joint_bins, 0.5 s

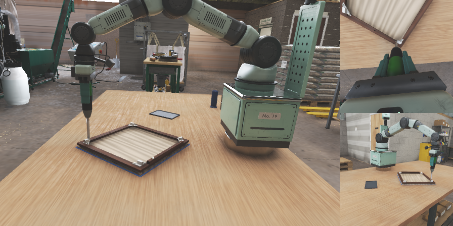R joints -6 61 2 57 -2 62 3, 636 50 185, 0 0 -100, -9 100 0, 35. Camera 373 879 396, -4 -96 -29, -100 3 5

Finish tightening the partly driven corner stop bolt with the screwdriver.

124 122 128 129 128 133 132 68
